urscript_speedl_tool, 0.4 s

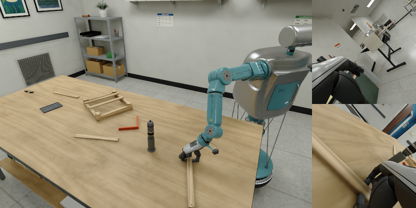R 162 765 729, 0 100 0, -100 0 9, 13, tips 18 28 106, 17 66 107, 7 45 63. L 1263 499 814, 0 91 -42, 0 42 91, 96, tips 15 12 123, 21 -106 124, 4 -106 125. Base. Camera 761, -1 49 87, 100 2 0

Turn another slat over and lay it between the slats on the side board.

speedl(in_tool([-0.103, -0.045, -0.001, 0.00, 0.00, 0.00]), a=5) # right
rq_move(255) # right
set_thumb([0.000, 0.000, 0.000]) # right
set_index([0.000, 0.000, 0.000]) # right
set_middle([0.000, 0.000, 0.000]) # right
speedl(in_tool([0.000, 0.000, 0.000, 0.00, 0.00, 0.00]), a=5) # left
rq_move(0) # left
set_thumb([0.000, 0.000, 0.000]) # left
set_index([0.000, 0.000, 0.000]) # left
set_middle([0.000, 0.000, 0.000]) # left
set_base([0.000, 0.000, 0.000])
